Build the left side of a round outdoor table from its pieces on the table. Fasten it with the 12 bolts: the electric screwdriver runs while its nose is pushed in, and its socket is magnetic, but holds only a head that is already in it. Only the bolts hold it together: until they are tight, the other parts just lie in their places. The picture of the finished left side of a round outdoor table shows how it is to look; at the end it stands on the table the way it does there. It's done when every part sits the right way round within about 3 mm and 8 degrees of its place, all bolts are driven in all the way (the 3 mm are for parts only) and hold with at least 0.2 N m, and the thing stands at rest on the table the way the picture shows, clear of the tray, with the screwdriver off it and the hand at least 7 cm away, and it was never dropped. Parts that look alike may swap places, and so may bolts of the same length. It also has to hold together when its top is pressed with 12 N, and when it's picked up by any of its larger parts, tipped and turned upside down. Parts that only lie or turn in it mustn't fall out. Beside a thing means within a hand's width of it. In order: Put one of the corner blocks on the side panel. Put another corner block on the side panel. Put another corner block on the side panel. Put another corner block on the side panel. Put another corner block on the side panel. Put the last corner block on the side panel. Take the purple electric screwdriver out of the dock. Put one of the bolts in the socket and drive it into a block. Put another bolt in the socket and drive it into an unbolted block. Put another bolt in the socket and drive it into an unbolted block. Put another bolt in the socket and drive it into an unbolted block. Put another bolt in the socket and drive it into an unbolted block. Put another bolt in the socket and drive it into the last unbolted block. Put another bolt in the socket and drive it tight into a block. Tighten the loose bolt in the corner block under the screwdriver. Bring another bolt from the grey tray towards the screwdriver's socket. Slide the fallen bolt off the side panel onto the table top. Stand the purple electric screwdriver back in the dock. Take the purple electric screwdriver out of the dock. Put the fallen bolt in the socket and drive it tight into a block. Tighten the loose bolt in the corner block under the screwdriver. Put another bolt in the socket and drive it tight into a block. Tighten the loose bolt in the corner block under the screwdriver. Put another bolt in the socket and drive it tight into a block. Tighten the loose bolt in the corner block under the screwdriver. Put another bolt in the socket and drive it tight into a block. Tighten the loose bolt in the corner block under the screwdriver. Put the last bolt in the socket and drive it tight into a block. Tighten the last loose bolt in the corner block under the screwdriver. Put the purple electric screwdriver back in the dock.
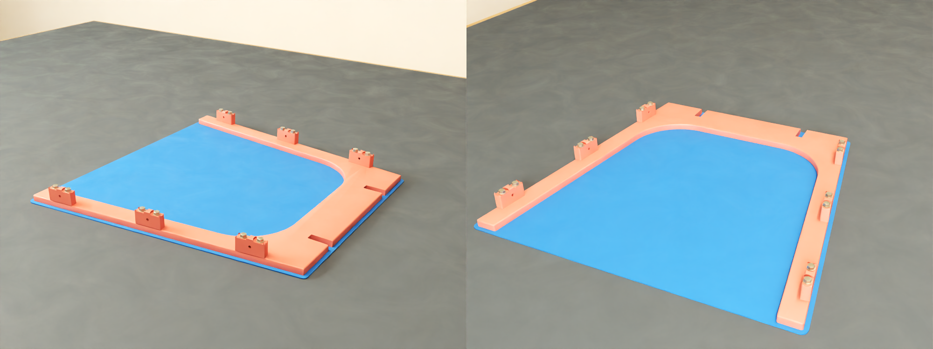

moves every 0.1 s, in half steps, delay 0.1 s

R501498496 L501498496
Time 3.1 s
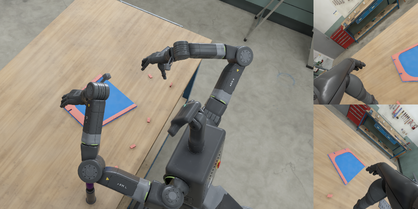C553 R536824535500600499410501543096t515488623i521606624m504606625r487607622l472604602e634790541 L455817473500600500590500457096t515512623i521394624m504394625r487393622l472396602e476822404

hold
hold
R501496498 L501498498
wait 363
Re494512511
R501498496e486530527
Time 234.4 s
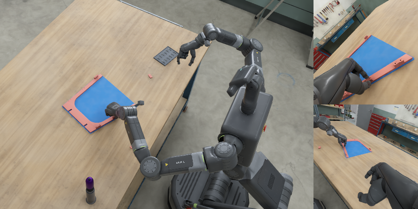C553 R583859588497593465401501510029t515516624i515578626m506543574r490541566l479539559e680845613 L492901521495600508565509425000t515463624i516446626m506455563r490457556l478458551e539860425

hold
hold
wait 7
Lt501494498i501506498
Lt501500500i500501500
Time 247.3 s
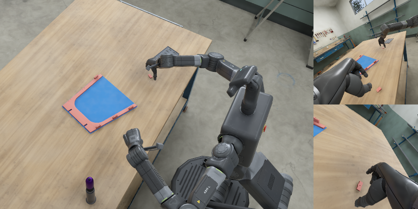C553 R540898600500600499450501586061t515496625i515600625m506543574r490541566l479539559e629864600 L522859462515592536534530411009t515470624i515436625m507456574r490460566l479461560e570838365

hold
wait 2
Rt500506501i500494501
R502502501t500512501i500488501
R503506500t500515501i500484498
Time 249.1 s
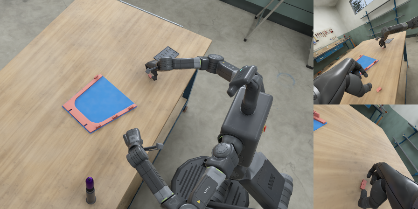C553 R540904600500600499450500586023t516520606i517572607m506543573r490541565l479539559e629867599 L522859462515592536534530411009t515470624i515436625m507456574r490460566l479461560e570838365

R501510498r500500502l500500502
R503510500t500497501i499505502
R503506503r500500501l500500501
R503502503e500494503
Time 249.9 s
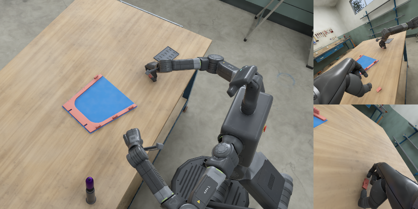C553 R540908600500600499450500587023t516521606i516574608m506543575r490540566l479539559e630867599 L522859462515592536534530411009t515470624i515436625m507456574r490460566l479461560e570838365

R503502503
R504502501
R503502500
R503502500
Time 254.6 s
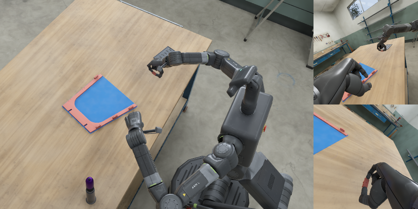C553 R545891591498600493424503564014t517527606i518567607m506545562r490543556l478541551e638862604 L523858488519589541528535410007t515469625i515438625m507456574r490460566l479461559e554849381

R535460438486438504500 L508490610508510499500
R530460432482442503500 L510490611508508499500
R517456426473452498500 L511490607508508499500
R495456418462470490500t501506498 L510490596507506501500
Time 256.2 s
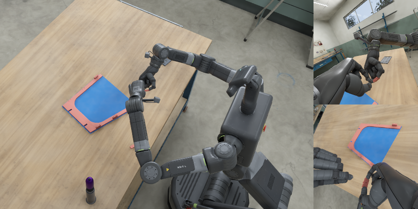C553 R532867538518548414427565521014t518527606i518567607m506545562r490543556l478541551e613860591 L526854531526584547518544412007t515469625i515437625m507456574r490460566l479461560e538854418

R496496489493504496500
R499498494
R500496497498502499500t500506498
hold
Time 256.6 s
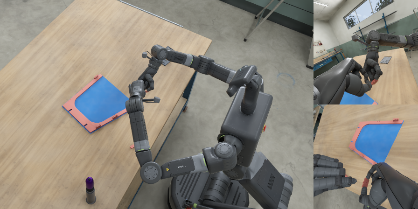C553 R530866536516542411430569520014t518527606i518567607m506545562r490543556l478541551e612861589 L526854531526584547518544412007t515469625i515437625m507456574r490460566l479461560e538854418

R501498498
hold
hold
hold
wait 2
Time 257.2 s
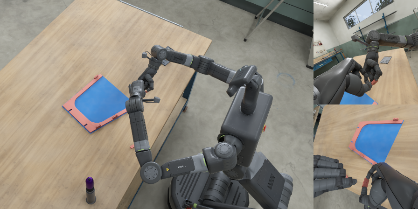C553 R530866536516542411430569520014t517527606i518567607m506545562r490543556l478541551e612861589 L526854531526584547518544412007t515469625i515437625m507456574r490460566l479461560e538854418

hold
B502498500
B509492500
R502498501 B518483500
B528473500
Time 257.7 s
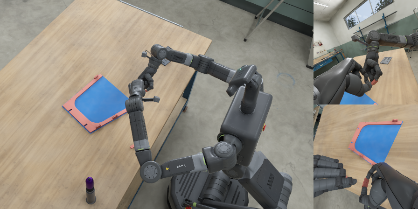C553 R530866537516542411430569520014t517527606i518567607m506545562r490543556l478541551e611861591 L526854532526584548518544412007t515469625i515437625m507456574r490460566l479461560e538854420

B536466499
B541461499
B543459499
L503496497 B543459500
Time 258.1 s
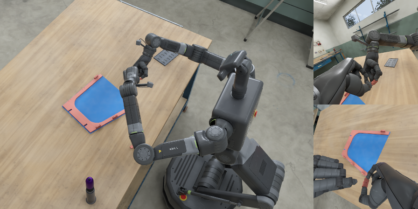C553 R521866560515542410431569520014t517527606i518567607m506545562r490543556l478541551e604861610 L517854556526584547518544412007t515469625i515437625m507456574r490460566l479461560e530854440

B540462500
B536466500
B528474499
B519482499
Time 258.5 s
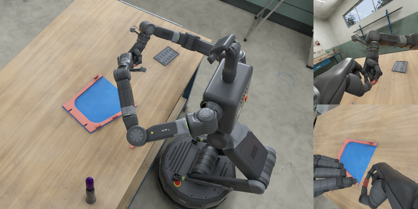C553 R513866582515542410430569520014t517527606i518567607m506545562r490543556l478541551e596861633 L509854578526584547518544412007t515469625i515437625m507456574r490460566l479461560e522854462

L505496491502500501500 B509492500
hold
hold
hold
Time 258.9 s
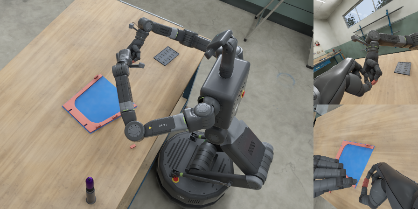C553 R512866586515542410430569520014t517527606i518567607m506545562r490543556l478541551e593861639 L508854582526584547518544412007t515469625i515437625m507456574r490460566l479461560e519854468

hold
hold
hold
hold
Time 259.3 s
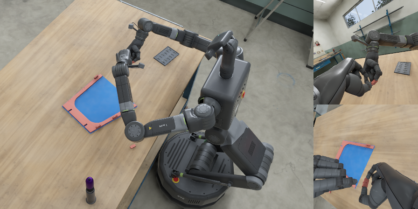C553 R511866586515542410431569520014t517527606i518567607m506545562r490543556l478541551e593861639 L508854582526584547518544412007t515469625i515437625m507456574r490460566l479461560e519854468

L501496498
hold
hold
hold
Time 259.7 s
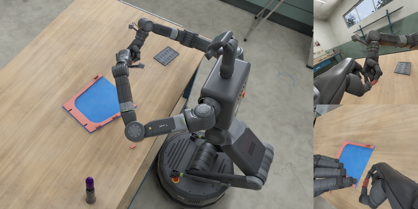C553 R512866586515542411430569520014t517527606i518567607m506545562r490543556l478541551e593861639 L508854582526584547518544412007t515469625i515437625m507456574r490460566l479461560e519854469

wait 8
L503500500
L506508505502498501500
L511516509504498501500
L513522513504498501500
L510522513504498501500
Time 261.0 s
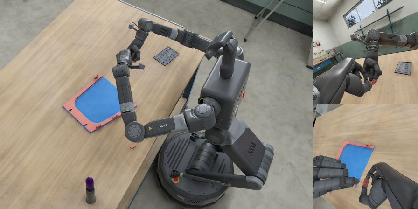C553 R512866586515542411430569520014t517527606i518567607m506545562r490543556l478541551e593861639 L508856582525584549518545413007t515469625i515437625m507456574r490460566l479461560e520856468

L509522515
L510520513
L508518512
L506512508
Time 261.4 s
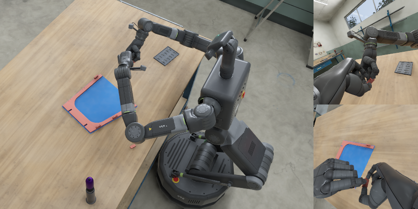C553 R512866586515542411430569520014t517527606i518567607m506545562r490543556l478541551e593861639 L510861585524583550519547414007t515469625i515437625m507456574r490460566l479461560e520859469

L505506504
L503502503
hold
L503500500
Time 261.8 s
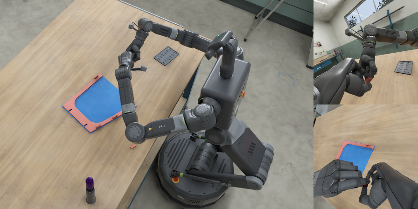C553 R512866586515542411430569520014t517527606i518567607m506545562r490543556l478541551e593861639 L511863587524583550519547414007t515469625i515437625m507456574r490460566l479461560e521860470

hold
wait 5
Lt500495500i500503500
Lt500493500i500504500
Li500505500
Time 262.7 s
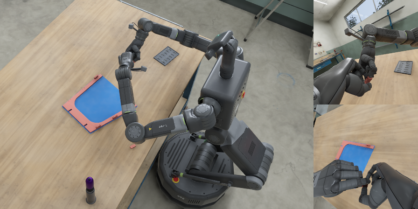C553 R512866586515542411430569520014t517527606i518567607m506545562r490543556l478541551e593861639 L511863587524583550519547414007t515469625i515438625m507456574r490460566l479461560e521860470

Lt500494500i500505500
Rt501506498 Lt500499500i500505500
Li500505500
Lt501495498i501503499
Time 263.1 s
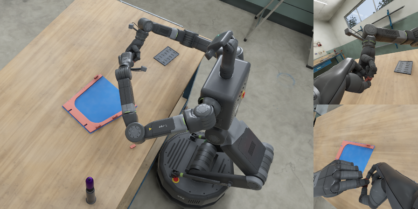C553 R512866586515542411430569520014t517527606i518567607m506545562r490543556l478541551e593861639 L511863587524583550519547414000t515463625i516443626m507456574r490460566l479461560e521860470

Lt501490497i501507497m500500498r500500499l500500498
Lt502485495i502510495m500500497r500500497l501500497
Li502511496m500500497
Lt501487496m500500497r500500497l501499497
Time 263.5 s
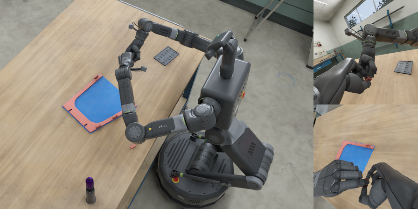C553 R512866586515542410430569520014t518527606i518567607m506545562r490543556l478541551e593861639 L511863587524583550519547414000t515462625i516444625m507456573r490460565l479461558e521860470

Lm500500497r500500497
Lm500500497l500500498
Lm500500497r500500497l500500498
Rt500506498 Lm500500497l500500498
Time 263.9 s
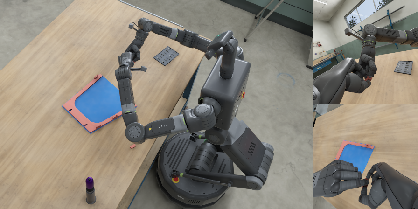C553 R512866586515542411430569520014t518527606i518567607m506545562r490543556l478541551e593861639 L511863587524583550519547414000t515461625i516444626m507456569r490460561l479460555e521860470

Lm500500497r500499497l500499498
Lt502488496m500500497l500499498
Rt500504498i500496498 Lm500500497
Rt500501500i500499500 Lr499499498l500499499
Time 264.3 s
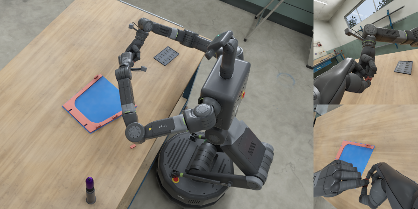C553 R512866586515542411430569520014t517527606i518567607m506545562r490543556l478541551e593861639 L511863587524583550519547414000t515462625i516444626m507456565r491459558l479459552e521860470

Rt500499500i500501500 Lm500499498l500499499
Rt500498500i500502500
Rt500498500i500502500 Lr500498499
Rt500497500i500503500
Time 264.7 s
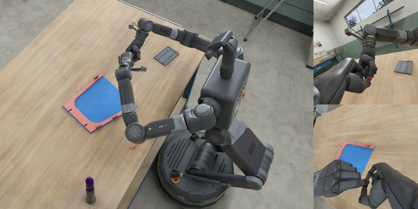C553 R512866586515542411430569520016t517526606i517568607m506545562r490543556l478541551e593861639 L511863587524583550519547414000t515462625i517444626m507455563r490459556l478458551e521860470

Rt499493500i499506500m500499502r500499502l500499502
Rt498491501i499508500m500499506r500497503l500499503
Rm500500507r500498507
Rt499497500m500500506r500500505l501499505
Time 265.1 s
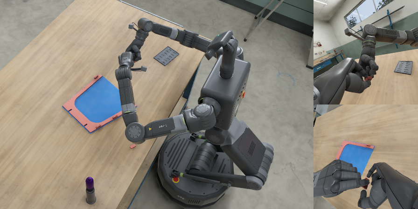C553 R512866586515542411430569520026t516518607i517575607m506544566r490541558l478540553e593861639 L511863587524583550519547414000t515461625i517444626m507455563r490457556l478458551e521860470

Rm500500506r500500503
Rr500500502l500500503
Rr500500502l500500502
Rm500500502r500500502l500500502
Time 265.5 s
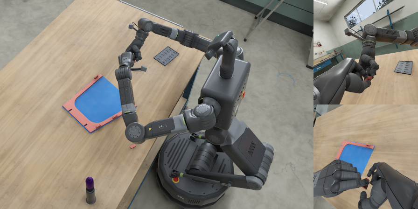C553 R512866586515542411430569520029t516517607i516577607m506544573r490541563l478540558e593861639 L511863587524583550519547414000t515461625i517444626m507455563r490457556l478458551e521860470

Rr500500502
hold
Rr500499501
Rr500499501
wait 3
R503496503 L500494497t502488496
R500490513 L498484490
R503486525502500501500 L491478482499498502500
R514482540508496506500 L474478471495492503500
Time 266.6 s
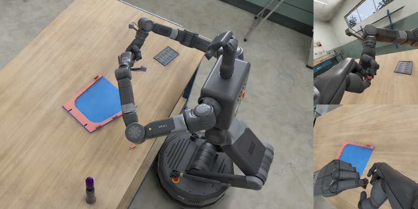C553 R511865587515542410430569520029t516517607i516577607m506544575r490540566l479540559e593860639 L510862586524583550519547414000t515461625i517444626m507455563r490457556l478458551e521860470

R532482552514492511500 L455488463487486507500
R556482564520488519500 L433506458478480511500
R572486569527484524500 L420526456473474514500
R582490570530482527500 L416538455472472516500e496470486
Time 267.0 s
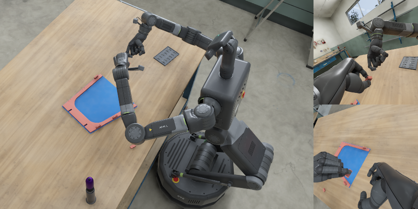C553 R517863597516550415425562523029t516517607i516577607m506544575r490540566l479540559e599858645 L501861579517588545524541412000t515461625i517444626m507455563r490457556l478458551e520855466

R583488565531482525500 L415538456470470517500
R582486564531482525500 L412540456470470517500
R579488564528482526500 L413538458470470517500
R581490566530482527500 L415540459470470517500
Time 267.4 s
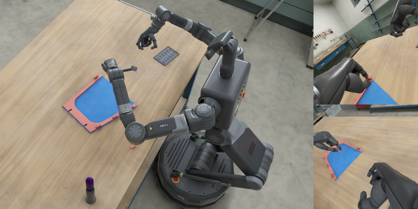C553 R531862609514567428414544524029t516517607i516577607m506544575r490540566l479540559e615858654 L486868571502595531537528411000t515461625i517444626m507455563r490457556l478458551e519850464

R583492565531482525500 L418540461470470517500
R582490564531482525500 L415540462470472517500
R579490564529482524500 L412540462470470517500
R570492557525484523500e604476512 L411540464470470517500
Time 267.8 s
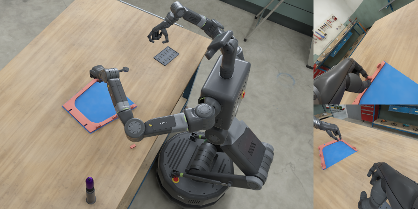C553 R548860625507585447404520519029t516517607i516577607m506544575r490540566l479540559e635856661 L465878561485599507554514417000t515461625i517444626m507455563r490457556l478458551e518848467

R559492548522486518500 L413542465470470517500
R545494537516490513500 L414544463470472517500
R533494527511494509500 L415544462470472517500
R523496516508496506500 L421540464473476517500
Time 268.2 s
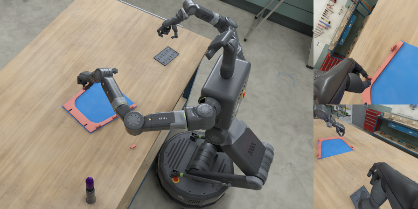C553 R560860635499592461401504512029t516517607i516577607m506544575r490540566l479540559e653851663 L447886553476596483569505427000t515461625i517444626m507455563r490457556l478458551e517847476

R516496508505496504500 L432532470479480514500
R510496503 L448522478484484510500
R506496502502500501500 L461516484488488508500
L476510491492492506500t503489496
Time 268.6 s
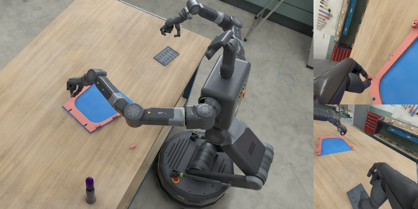C553 R563859638497593465400501510029t516517607i516577607m506544575r490540566l479540559e659849662 L434893546472590466578501437000t515461625i517444626m507455563r490457556l478458551e517847488

R504498498 L487506494496496505500
L495502496
L498500496499500502500
R500496497 L500500497t501489496
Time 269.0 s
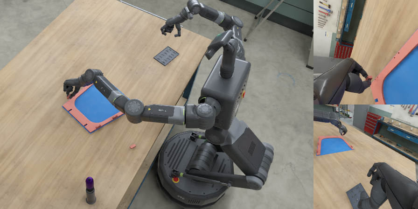C553 R564859639497594465401500510029t516517607i516577607m506544575r490540566l479540559e660849662 L429895545471587460581500441000t516461624i517444626m507455563r490457556l478458551e517847492

Li501512495
hold
L501498498
Li502511496
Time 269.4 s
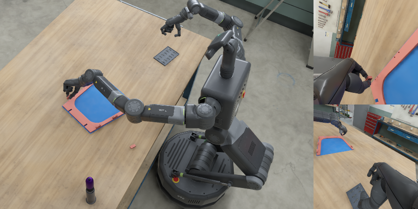C553 R564859639497594465401501510029t516517607i516577607m506544575r490540566l479540559e660849662 L429895544471587460581500441000t516462624i516444625m507455563r490457556l478458551e517847493

hold
hold
hold
hold
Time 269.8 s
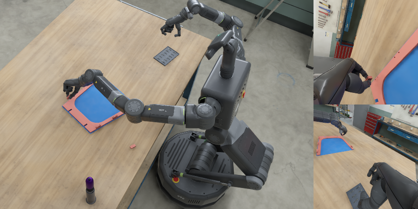C553 R564859639497594465401500510029t516517607i516577607m506544575r490540566l479540559e660849662 L429895544470587460581500441000t516462624i516444625m507455563r490457556l478458551e517847493

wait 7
L501500498
L501502498500500503500
L502506501
L502508501499502504500
L500508500499502504500e498500499
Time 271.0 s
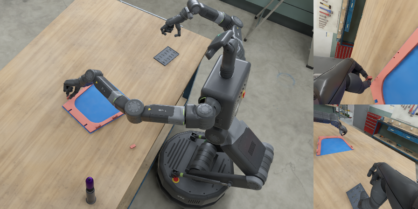C553 R564859639497594465401501510029t516517607i516577607m506544575r490540566l479540559e660849662 L429896545470586460581501441000t516462624i516444625m507455563r490457556l478458551e517848493

L501508498
L501508496
L503508497
L503510497
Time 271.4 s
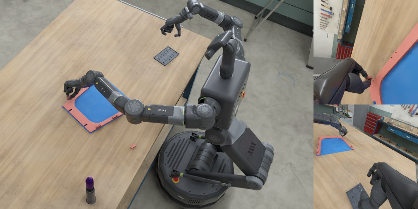C553 R564859639497594465401501510029t516517607i516577607m506544575r490540566l479540559e660849662 L428898545468586460580502440000t516462624i516444625m507455563r490457556l478458551e517848492

L503508500
L503508500t501489497
L501508498
L501508496
